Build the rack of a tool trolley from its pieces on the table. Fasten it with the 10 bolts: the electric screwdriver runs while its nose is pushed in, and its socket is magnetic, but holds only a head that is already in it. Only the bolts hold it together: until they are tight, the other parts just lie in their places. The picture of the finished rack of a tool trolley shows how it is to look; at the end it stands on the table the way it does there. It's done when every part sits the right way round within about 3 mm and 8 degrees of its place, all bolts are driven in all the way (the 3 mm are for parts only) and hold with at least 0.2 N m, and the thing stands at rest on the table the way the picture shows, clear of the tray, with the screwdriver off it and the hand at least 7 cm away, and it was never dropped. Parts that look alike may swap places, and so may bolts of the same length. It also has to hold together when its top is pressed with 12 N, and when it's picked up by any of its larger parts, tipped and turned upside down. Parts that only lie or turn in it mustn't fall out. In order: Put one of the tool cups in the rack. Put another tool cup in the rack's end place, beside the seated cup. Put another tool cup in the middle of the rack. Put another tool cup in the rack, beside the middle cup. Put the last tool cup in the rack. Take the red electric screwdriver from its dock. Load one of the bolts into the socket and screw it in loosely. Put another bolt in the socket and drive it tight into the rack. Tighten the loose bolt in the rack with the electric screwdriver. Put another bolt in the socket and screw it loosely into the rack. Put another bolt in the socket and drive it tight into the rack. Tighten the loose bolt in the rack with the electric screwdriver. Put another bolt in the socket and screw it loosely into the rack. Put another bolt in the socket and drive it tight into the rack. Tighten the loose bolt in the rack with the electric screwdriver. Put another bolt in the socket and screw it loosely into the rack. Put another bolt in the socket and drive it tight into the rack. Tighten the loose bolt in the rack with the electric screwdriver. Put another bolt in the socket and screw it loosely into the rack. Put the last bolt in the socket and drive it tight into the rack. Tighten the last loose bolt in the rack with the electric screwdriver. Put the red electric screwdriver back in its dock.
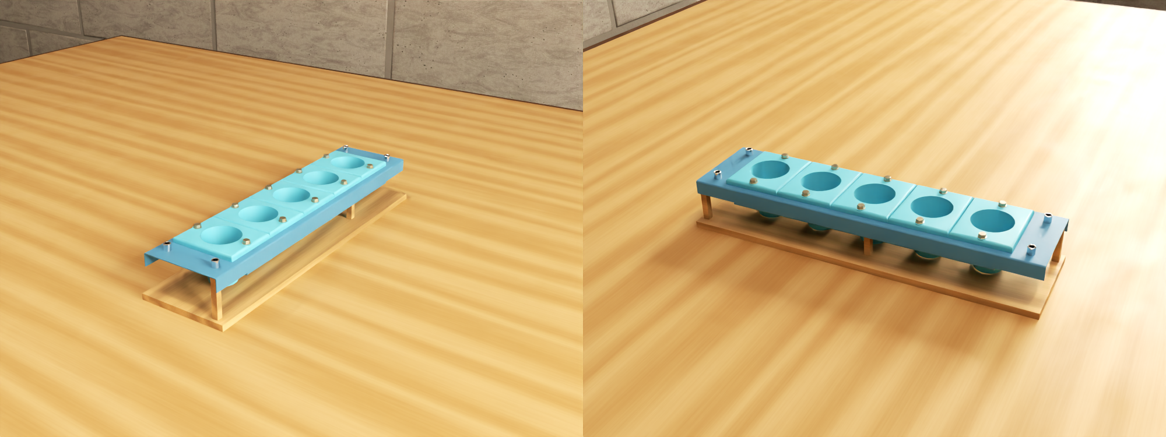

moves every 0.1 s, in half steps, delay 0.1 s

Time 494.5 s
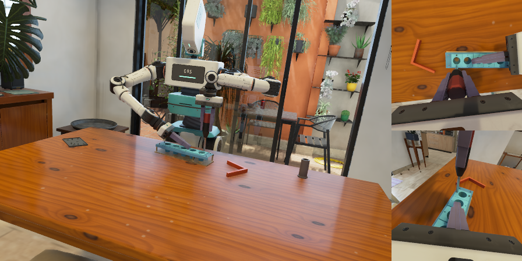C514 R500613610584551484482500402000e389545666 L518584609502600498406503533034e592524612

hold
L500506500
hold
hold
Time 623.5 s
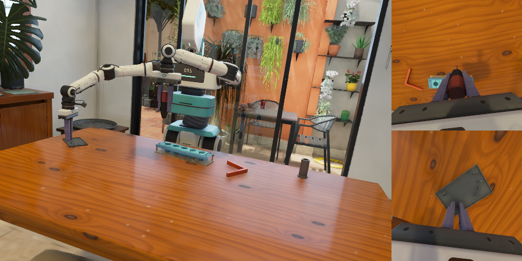C514 R329626637498600502491501400012e365530701 L466559585503600499406503533034e536510603

R501504502
hold
R501504502
R501504502500500500497
hold
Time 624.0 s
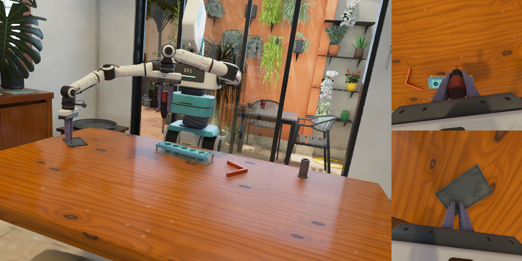C514 R329626637497600501491501400012e365530701 L466559585503600499406503533034e536510603

hold
R502504499500500500497
hold
hold
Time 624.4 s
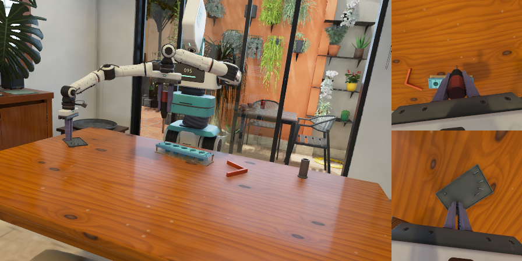C514 R329626638497600502491501400006e365530701 L466559585503600499406503533034e536510603

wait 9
R499502498
R499498498
R502492499
R507486504
R512488505
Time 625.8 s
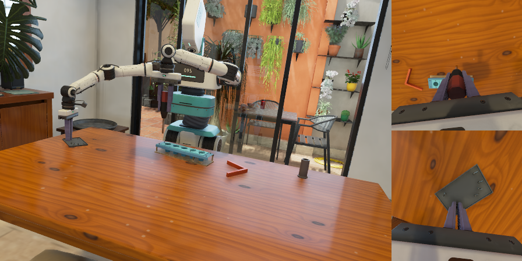C514 R330625638497600502491501400006e364530702 L466559585503600499406503533034e536510603

R514498506
R514508506
R507510504
R502508501
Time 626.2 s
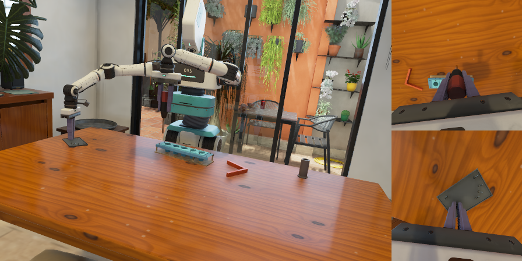C514 R332625639497600502491501400006e364529704 L466559585503600499406503533034e536510603

R500506500
R499504498500500500506
hold
R500500500
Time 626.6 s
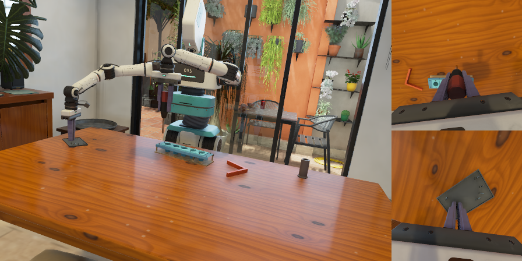C514 R333626639497600502491501400006e364530704 L466559585503600499406503533034e536510603

hold
hold
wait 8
R498498501
R494498502
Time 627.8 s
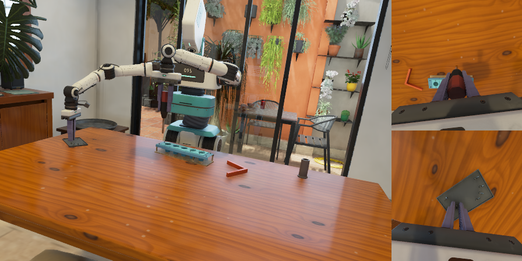C514 R333626639497600502491501400012e364530704 L466559585503600499406503533034e536510603

R488498501
R486498502
R486500502
R490502501
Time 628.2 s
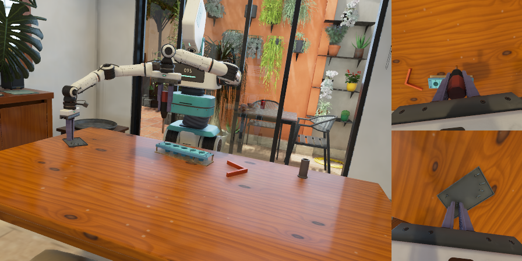C514 R330626639497600502491501400012e364530703 L466559585503600499406503533034e536510603

R494504500
hold
R498502501
R498504501
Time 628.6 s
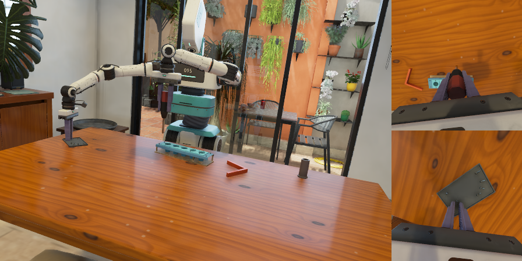C514 R329626639497600502491501400012e364530702 L466559585503600499406503533034e536510603

R498504501500500500488
hold
hold
hold
hold
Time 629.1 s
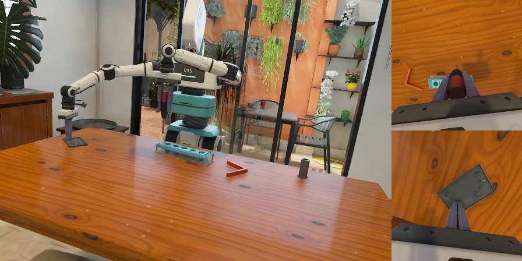C514 R329626639497600502491501400002e364530702 L466559585503600499406503533034e536510603

hold
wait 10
R501498502
R501490502
R504478499499500498500
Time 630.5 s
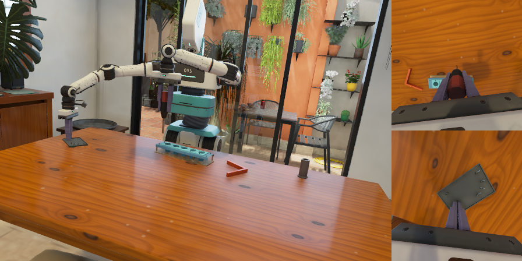C514 R329626639497600502491501400002e364530702 L466559585503600499406503533034e536510603

R511468495499502496500
R530466488495504491500
R553468481493504483500e497484511
R573476471489504476500
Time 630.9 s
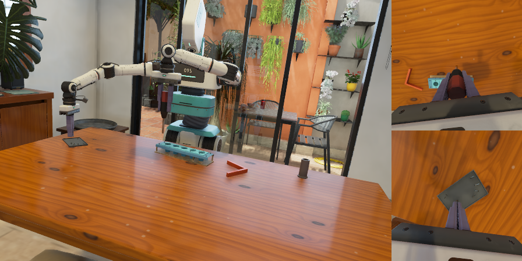C514 R334619637502600499489500401002e363528705 L466559585503600499406503533034e536510603

R587486463488506472500
R597492460487508468500
R603492459486508466500
R601492459486508466500
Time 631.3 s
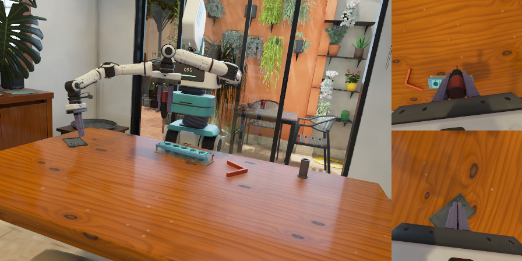C514 R354616629523597490483493402002e363528706 L466559585503600499406503533034e536509603

R597488460486508466500
R596488459488506466500
R599490460488506466500e504516491
R601490459488506466500
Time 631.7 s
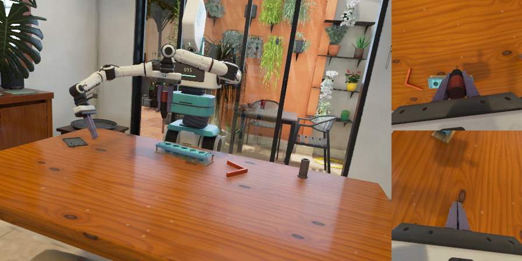C514 R376614620546586480476490403002e364531706 L466559585503600499406503533034e536509603

R596486463488506466500
R597486462488506466500
R599486460490506465500
R596486459490506465500
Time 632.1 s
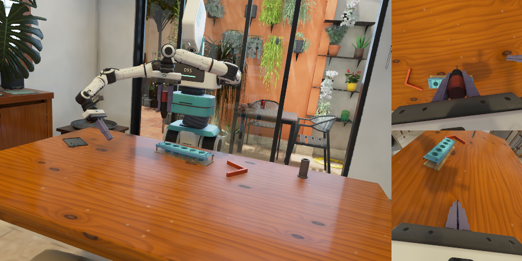C514 R398612611565570470469489406002e365536704 L466559585503600499406503533034e536509603

R593486462490506465500
R594486463490504465500e519536480
R597484460490504465500
R597484460490504465500
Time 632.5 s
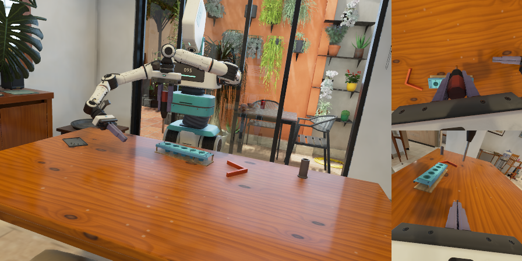C514 R420608602580548464463492407002e369545700 L466559585503600499406503533034e536509603

R594484463491504467500
R594484463491502467500
R596484463492502465500
R590484465493502467500
